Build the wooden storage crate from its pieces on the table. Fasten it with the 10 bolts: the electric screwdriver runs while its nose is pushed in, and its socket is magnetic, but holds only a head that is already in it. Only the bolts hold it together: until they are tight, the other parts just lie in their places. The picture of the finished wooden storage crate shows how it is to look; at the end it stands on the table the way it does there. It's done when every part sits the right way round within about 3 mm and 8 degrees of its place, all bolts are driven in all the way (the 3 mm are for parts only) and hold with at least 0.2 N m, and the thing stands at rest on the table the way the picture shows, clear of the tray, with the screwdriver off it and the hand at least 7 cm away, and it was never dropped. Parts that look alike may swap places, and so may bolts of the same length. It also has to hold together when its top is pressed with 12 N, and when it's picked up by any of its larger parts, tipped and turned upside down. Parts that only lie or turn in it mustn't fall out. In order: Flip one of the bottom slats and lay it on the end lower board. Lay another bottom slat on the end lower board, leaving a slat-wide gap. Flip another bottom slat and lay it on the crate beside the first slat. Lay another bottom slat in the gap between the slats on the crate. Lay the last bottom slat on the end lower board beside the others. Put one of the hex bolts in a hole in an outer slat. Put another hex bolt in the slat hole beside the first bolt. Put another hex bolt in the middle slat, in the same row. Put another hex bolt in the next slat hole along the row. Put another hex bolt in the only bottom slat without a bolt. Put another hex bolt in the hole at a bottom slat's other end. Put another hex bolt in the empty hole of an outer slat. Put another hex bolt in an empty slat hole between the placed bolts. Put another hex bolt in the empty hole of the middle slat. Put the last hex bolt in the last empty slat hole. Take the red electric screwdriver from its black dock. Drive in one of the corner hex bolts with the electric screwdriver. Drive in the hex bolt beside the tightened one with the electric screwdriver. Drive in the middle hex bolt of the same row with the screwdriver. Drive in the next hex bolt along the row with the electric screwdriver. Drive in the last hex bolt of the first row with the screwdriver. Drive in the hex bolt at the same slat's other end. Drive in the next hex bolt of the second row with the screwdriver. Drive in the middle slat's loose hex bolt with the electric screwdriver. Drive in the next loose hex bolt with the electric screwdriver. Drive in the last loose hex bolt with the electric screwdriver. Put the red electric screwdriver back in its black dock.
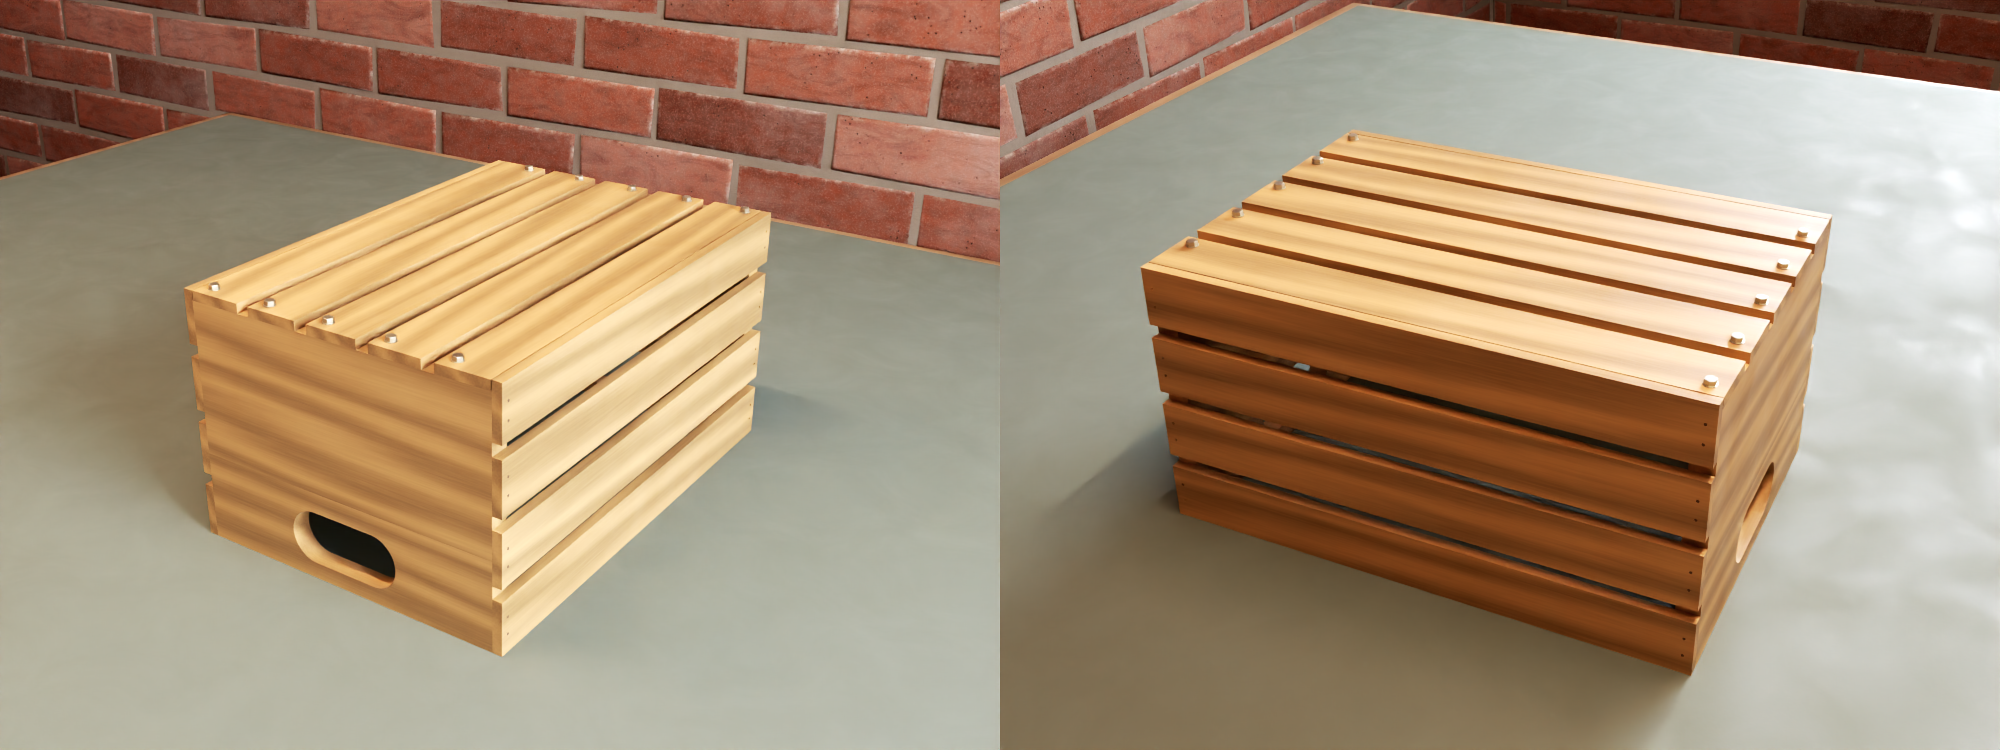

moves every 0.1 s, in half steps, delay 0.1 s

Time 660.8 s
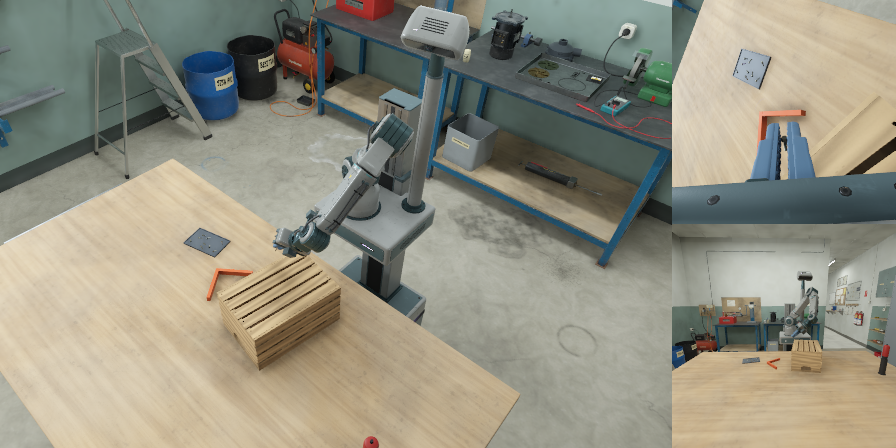C544 R460791525443563553580558517006e542696539

R588498435552470494500
R590498436554472493500
R591500438555476491500e547558462
R593502436556478490500
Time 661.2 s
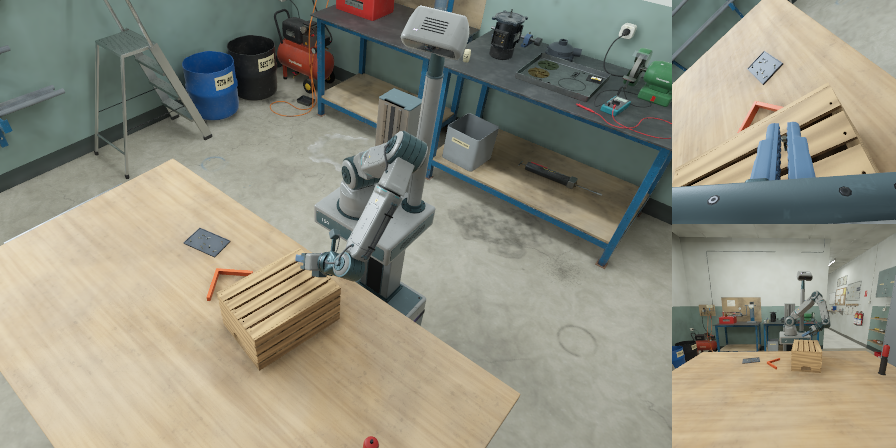C544 R481791511434542562575538554006e552706532

R594504438556480490500
R591502440555484488500
R587502445553488490500
R567508458544492492500
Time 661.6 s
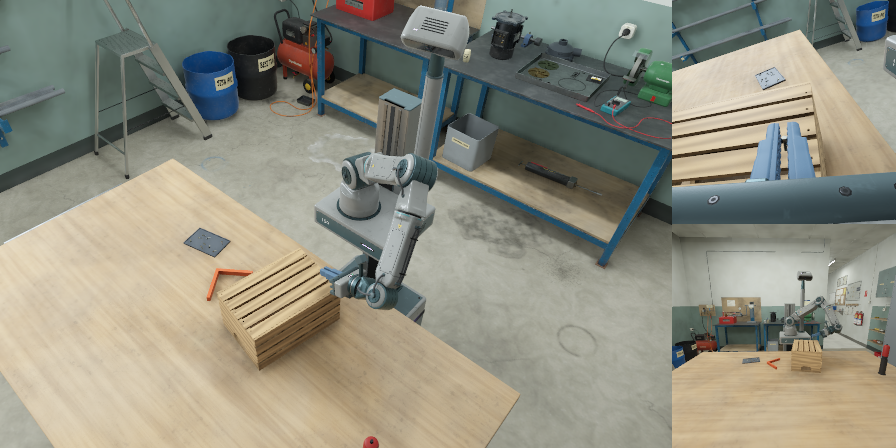C544 R497791500429525566570512570006e558719525

R540518477530494495500
R513524495517498497500
R497526506
R493518507
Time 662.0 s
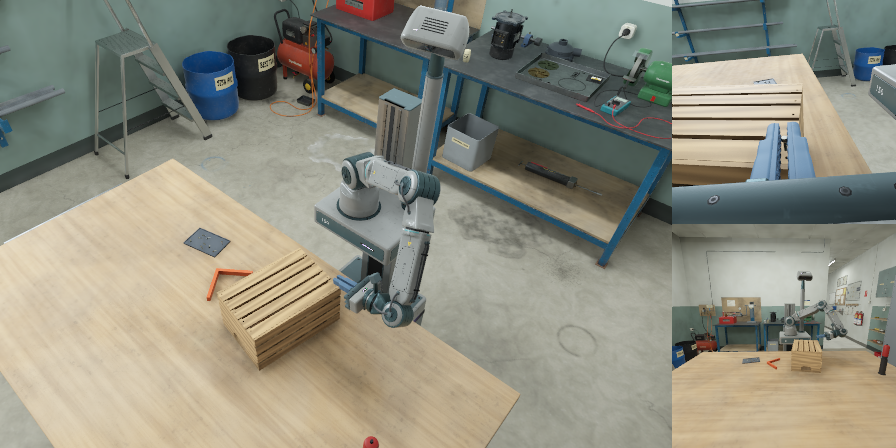C544 R502795497428516568569499573006e560727521

R496508504e507504501
hold
R500500500
hold
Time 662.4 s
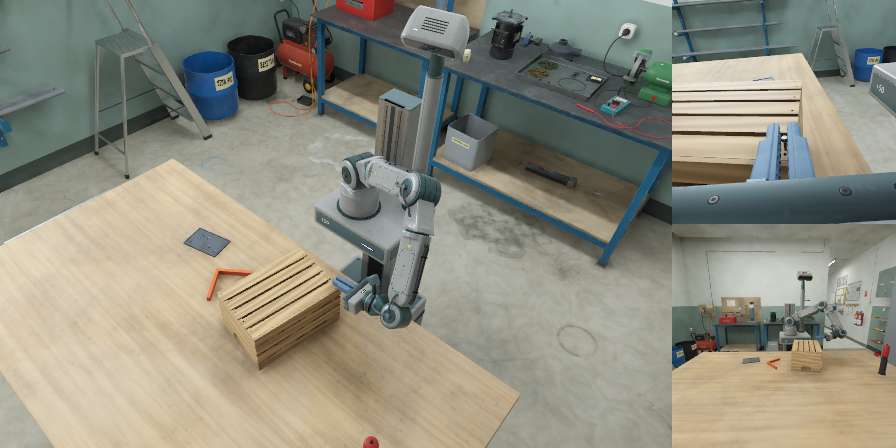C544 R502797498428517568569499573006e561727521

hold
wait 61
R500502500
R500506500
R500508500
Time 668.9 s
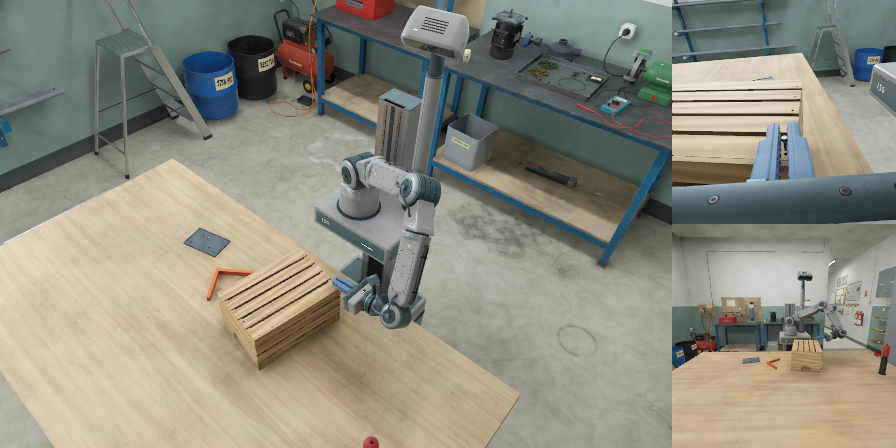C544 R502797498428517568569499573006e561728521

R499508501
R499506501
hold
R500504500
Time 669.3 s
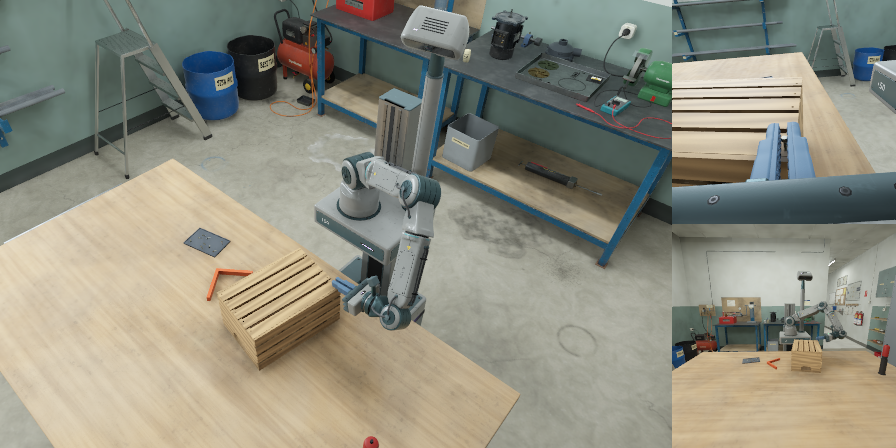C544 R502798498428517568569499573006e561728520

hold
hold
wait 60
R499504501
R499506501
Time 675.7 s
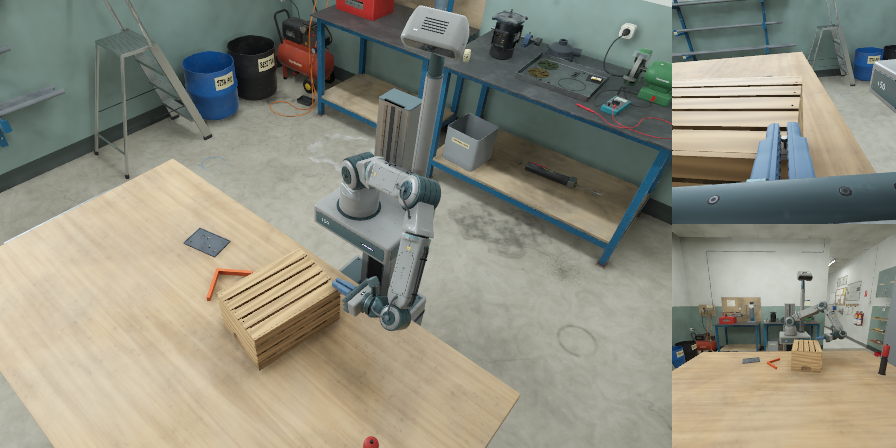C544 R502799498428517568569499573006e561729520

hold
R500502500500500500515
R500500500500500500507
hold
